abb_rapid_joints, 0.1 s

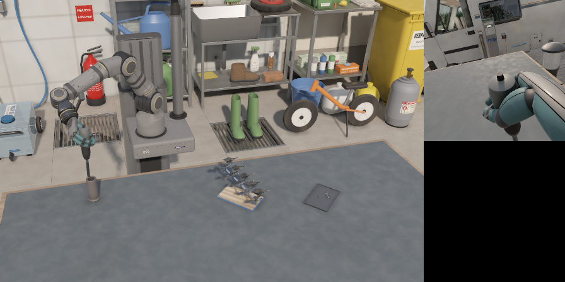R joints 46 25 -11 81 67 73 -27, 483 -266 1019, 33 74 -59, 89 -46 -7, 2, tips 12 30 103, 17 46 104, 4 43 104. Torso joints 429. Base. Camera 1892 -239 1843, -82 24 -52, 28 96 1
MoveAbsJ [45.8,24.6,-11.1,80.6,66.6,72.7,-27.3], vmax, fine, tool0;
g_MoveTo 1.9;
Set_thumb [12.2,30.3,103.0];
Set_index [17.4,46.3,104.1];
Set_middle [3.9,43.4,103.6];
Set_torso [428.6];
Set_base [0.0,0.0,0.0];

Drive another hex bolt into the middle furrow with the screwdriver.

MoveAbsJ [45.7,24.3,-11.3,79.1,66.1,73.6,-25.6], vmax, fine, tool0;
g_MoveTo 0.0;
Set_thumb [13.2,34.7,101.8];
Set_index [17.1,43.0,102.8];
Set_middle [3.9,43.5,103.6];
Set_base [0.0,0.1,0.0];
